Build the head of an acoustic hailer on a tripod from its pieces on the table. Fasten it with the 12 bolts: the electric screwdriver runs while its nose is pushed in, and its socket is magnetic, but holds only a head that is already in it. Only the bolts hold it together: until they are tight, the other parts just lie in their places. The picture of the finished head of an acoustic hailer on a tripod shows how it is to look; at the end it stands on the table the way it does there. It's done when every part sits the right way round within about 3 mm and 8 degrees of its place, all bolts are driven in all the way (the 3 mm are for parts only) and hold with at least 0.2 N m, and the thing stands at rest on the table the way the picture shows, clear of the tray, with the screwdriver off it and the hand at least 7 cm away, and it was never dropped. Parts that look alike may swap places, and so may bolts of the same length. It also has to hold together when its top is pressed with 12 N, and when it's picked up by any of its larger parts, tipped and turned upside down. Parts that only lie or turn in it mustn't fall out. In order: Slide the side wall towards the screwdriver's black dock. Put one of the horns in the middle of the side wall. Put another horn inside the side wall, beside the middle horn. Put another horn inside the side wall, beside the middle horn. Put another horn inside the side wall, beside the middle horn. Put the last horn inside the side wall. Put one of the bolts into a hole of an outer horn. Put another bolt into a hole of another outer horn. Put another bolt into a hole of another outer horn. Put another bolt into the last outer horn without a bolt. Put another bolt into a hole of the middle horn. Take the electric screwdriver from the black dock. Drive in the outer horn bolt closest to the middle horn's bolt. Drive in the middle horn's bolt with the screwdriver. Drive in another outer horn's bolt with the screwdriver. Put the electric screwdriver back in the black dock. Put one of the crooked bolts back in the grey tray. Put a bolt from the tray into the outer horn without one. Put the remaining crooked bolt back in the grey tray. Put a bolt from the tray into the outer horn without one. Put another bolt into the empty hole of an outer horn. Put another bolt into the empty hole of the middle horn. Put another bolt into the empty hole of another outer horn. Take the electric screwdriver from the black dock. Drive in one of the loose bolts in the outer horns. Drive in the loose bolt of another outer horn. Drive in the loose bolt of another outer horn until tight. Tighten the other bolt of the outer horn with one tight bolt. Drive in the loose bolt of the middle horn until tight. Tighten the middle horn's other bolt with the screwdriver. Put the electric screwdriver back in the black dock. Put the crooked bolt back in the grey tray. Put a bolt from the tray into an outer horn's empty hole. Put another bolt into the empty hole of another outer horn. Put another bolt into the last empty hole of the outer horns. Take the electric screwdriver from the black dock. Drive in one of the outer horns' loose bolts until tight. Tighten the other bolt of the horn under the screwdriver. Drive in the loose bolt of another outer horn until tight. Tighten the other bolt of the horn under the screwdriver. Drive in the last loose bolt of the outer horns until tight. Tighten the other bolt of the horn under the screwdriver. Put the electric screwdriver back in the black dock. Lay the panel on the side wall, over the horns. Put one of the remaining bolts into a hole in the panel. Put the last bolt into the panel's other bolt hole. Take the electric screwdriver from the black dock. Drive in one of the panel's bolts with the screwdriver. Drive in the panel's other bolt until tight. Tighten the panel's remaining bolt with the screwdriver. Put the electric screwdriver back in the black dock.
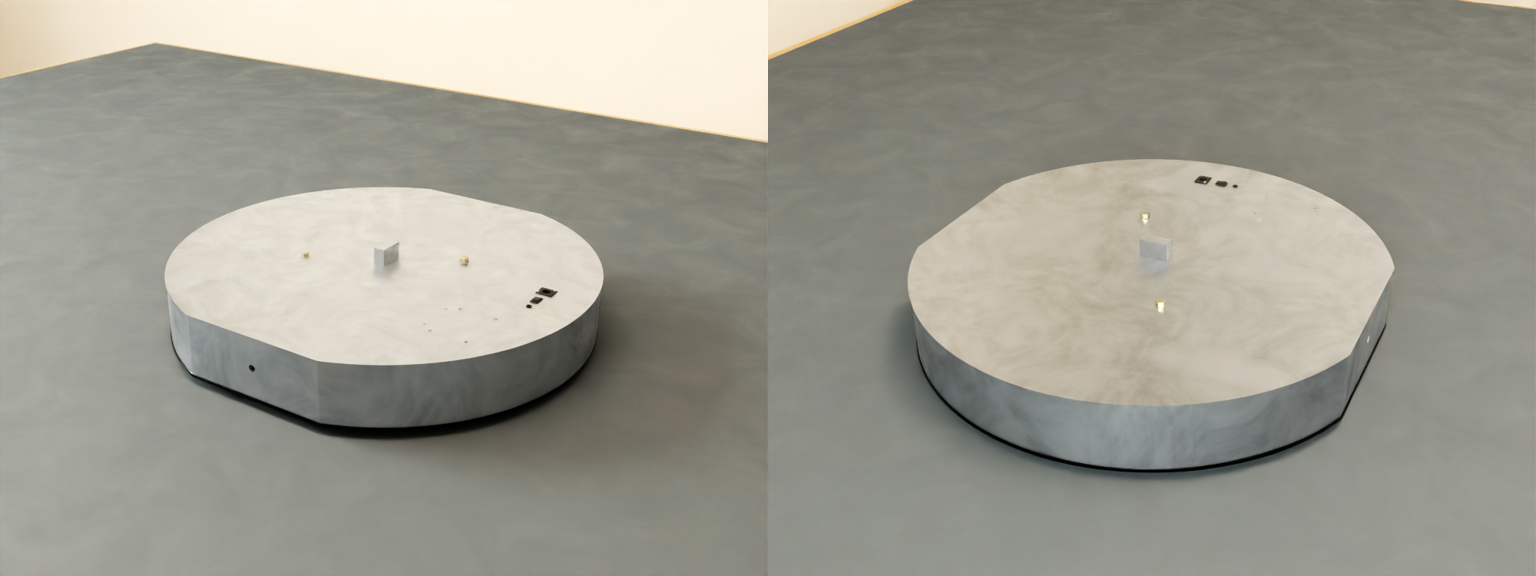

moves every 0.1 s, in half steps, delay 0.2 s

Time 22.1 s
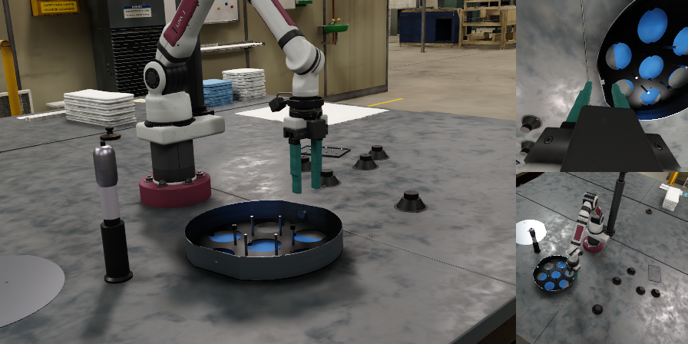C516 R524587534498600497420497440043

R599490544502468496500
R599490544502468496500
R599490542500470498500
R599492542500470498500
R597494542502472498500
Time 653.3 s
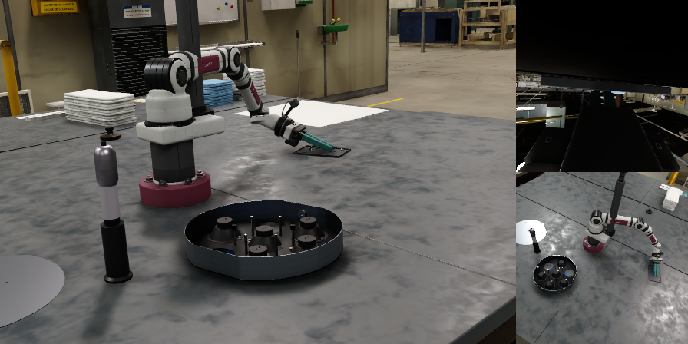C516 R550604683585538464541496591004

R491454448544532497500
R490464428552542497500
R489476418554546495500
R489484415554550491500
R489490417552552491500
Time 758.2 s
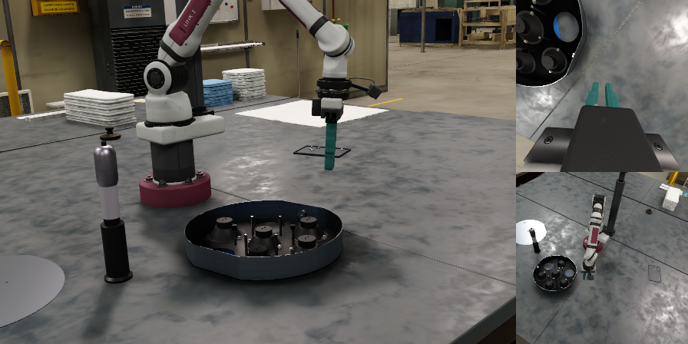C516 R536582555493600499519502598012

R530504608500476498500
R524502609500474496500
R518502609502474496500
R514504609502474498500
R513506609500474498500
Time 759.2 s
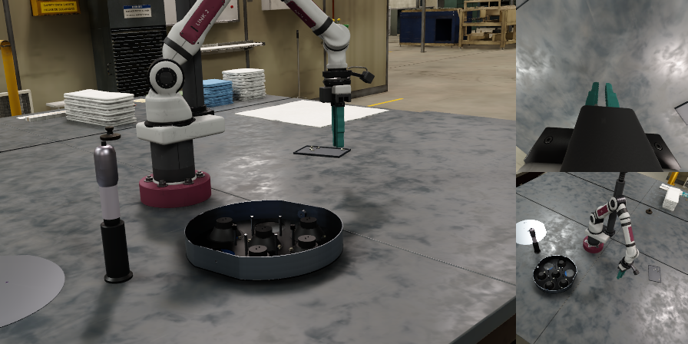C516 R546584608499600493477506597012

R501504614500474498500
R497506616500476498500
R493506615502476498500
R491504613502476498500
R489502611500476498500
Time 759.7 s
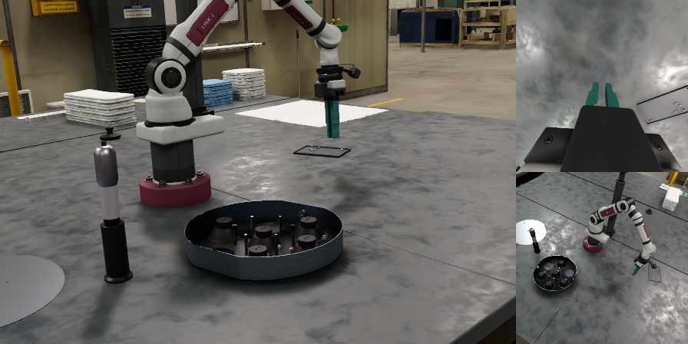C516 R546585637502600491457509590012

R489502611500476496500
R487502613502476496500
R485504613502476498500
R483506611500478498500
R483514611500478498500
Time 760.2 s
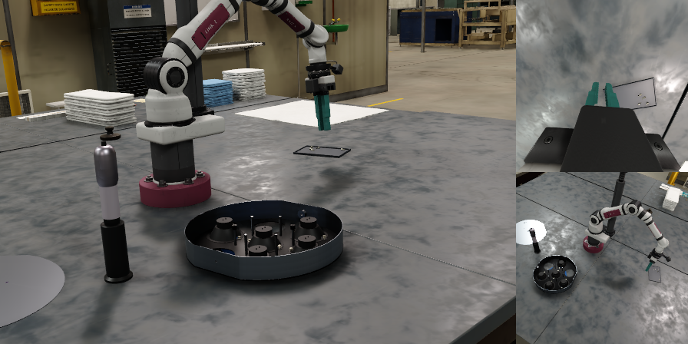C516 R543585665506599491439511579012

R482522609500480498500
R484536599502480498500
R487550585502482498500
R492560563502484498500
R496562538502488498500
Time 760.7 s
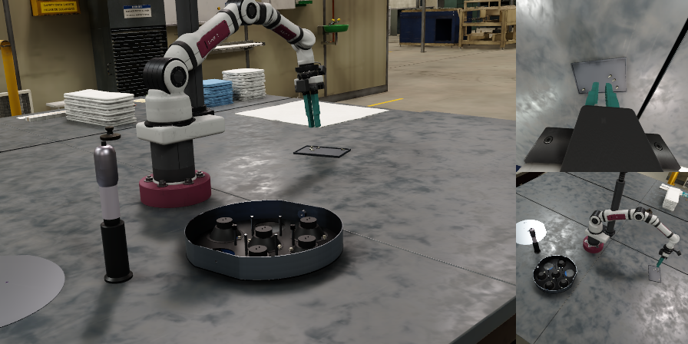C516 R538590692509599490426513566012

R499552518502492498500
R500540508502494500500
R500522504
hold
hold
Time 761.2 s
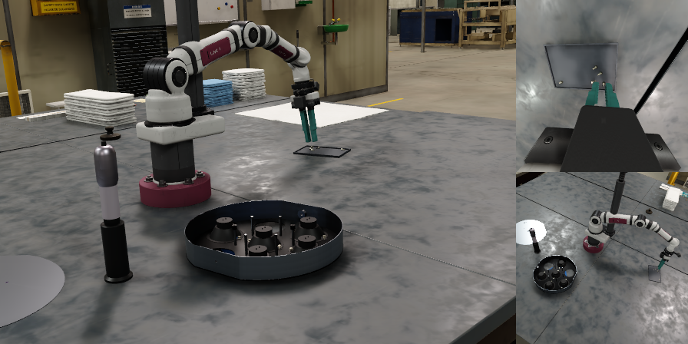C516 R537603699510599491421514560012

hold
hold
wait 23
R500506500500504500500
R498512498500510500500
R498516498500512500500
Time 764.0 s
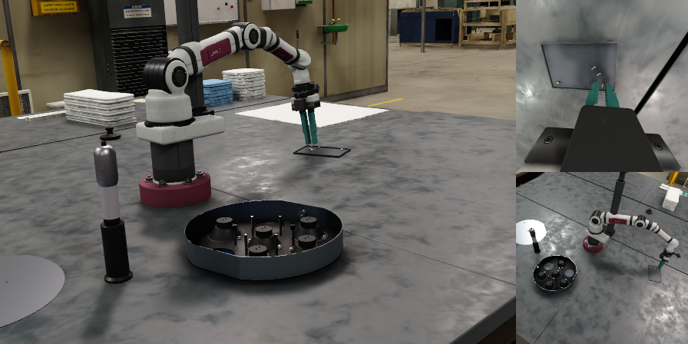C516 R538604699510599491422514561012

R498512498500508500500
hold
R500500500
hold
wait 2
R500502500
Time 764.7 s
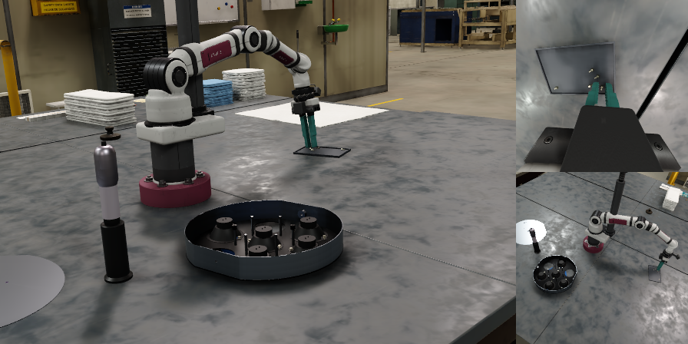C516 R537606699510599491425513565012

R500504500
R500504500
R500506500
hold
hold
R500504500
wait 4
R500504500500502500496
hold
R500504500500500498496
hold
R502504498500500500497
hold
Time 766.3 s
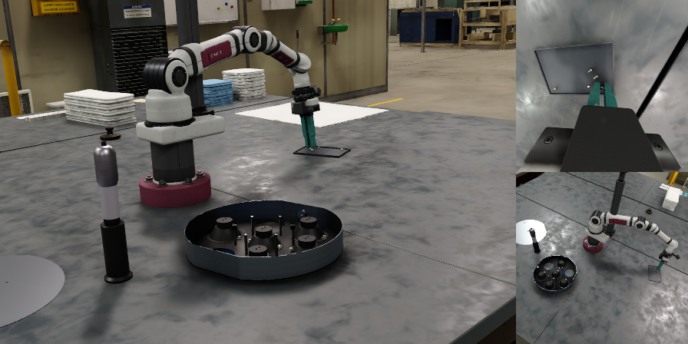C516 R537606699510599491426514565006

hold
R502504498498500498504
hold
hold
R500504500500500500500
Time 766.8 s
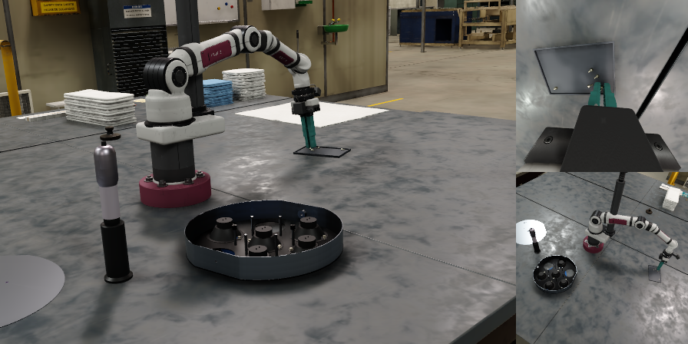C516 R537606699510599491426514566006

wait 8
R502498498500494500500
R504484496500486500500
R508478494500470500500
R511482489500452500500
R515492485500440500500
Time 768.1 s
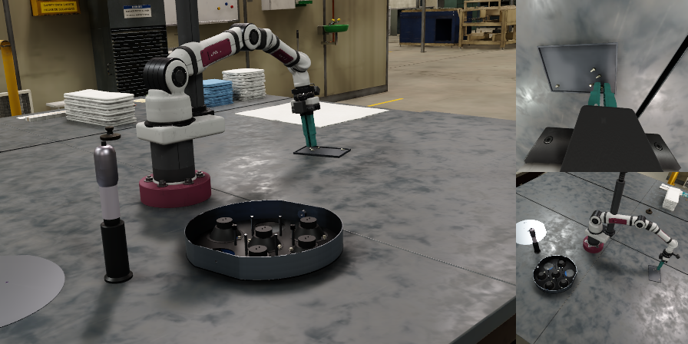C516 R538604698511599492419514557006

R515498485500434500500
R515500485498434500500
R515500483498434500500
R515502485500436500500
R513504485500438500500
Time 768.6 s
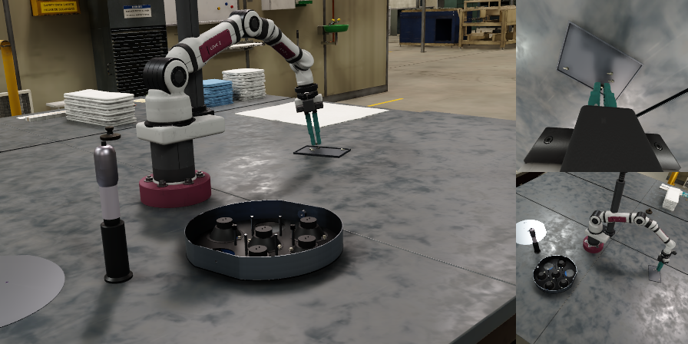C516 R541603695514599498401514504006

R511504487500448500500
R508508492500462500500
R504512494500476500500
R502514498
R500512500
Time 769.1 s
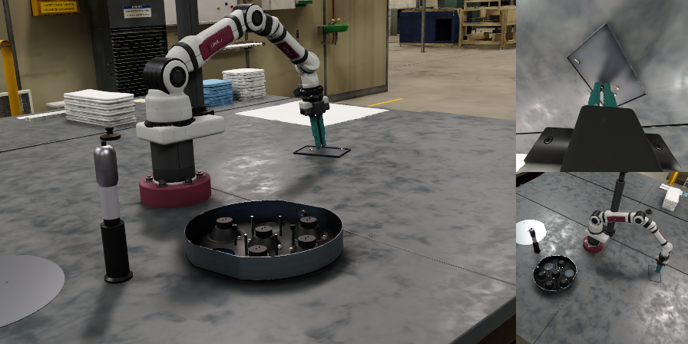C516 R543605692513599504407514465006

R500506500
hold
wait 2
R500502500500500500515
R500502500500500500505
hold
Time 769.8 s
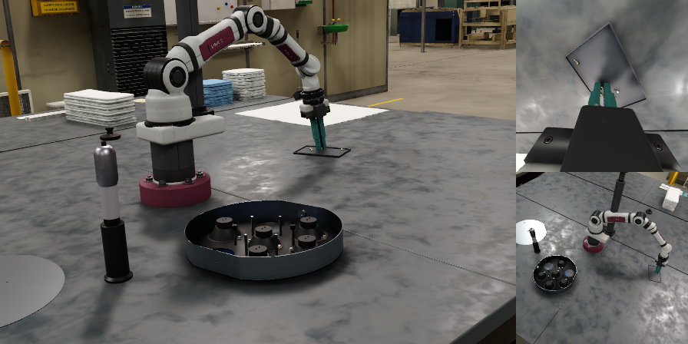C516 R543606692513599504408514464006

hold
hold
hold
hold
hold
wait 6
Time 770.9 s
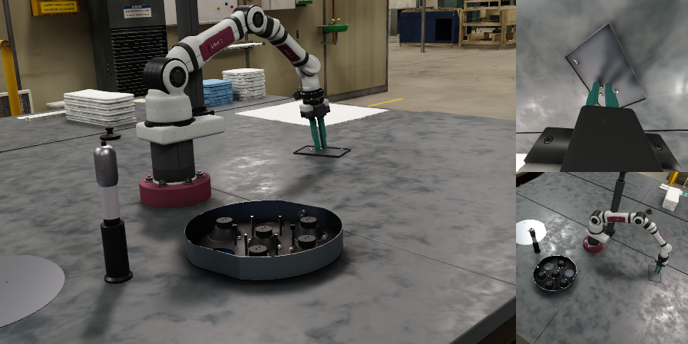C516 R543606692513599504408514464011

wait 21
R500494500504496504500
R498486502510490507500
R496482502521486519500
R496484502534484530500
R496486502546490535500
R498490500554498537500
R498494500556506535500
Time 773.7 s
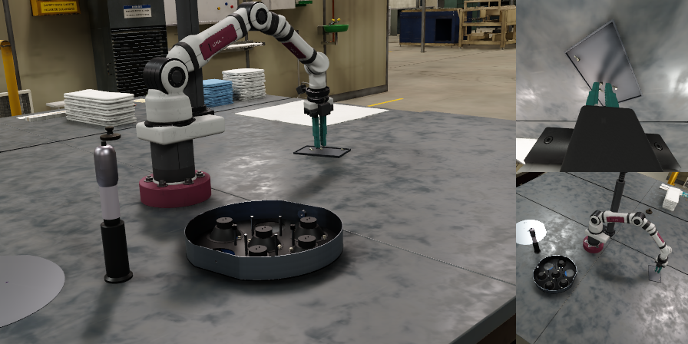C516 R542603693496597523410507457011

R500496500556512531500
R502498500556516529500
R504498500558518527500
R504500500556520525500
R504502502551520521500
